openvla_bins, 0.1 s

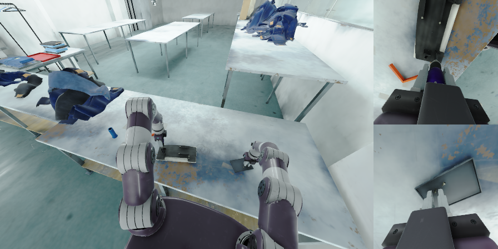R 450 294 931, 0 70 71, -99 -9 9, 15. L -177 126 875, 0 70 71, -1 71 -70, 37. Base. Camera 894, 0 -70 -71

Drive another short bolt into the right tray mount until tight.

128 129 130 128 128 128 40 128 130 130 128 128 128 0 128 128 128
